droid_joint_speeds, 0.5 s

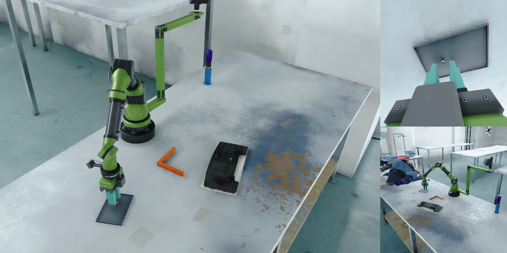R joints 54 39 -6 95 -10 55 -97, 241 -390 29, 0 0 -100, 34 -94 0, 26. Camera 996 -1009 1005, -47 68 -56, 81 58 3

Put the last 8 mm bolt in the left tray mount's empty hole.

[-0.67, 0.24, -0.44, -0.27, -0.71, 0.49, 0.52, 0.79]
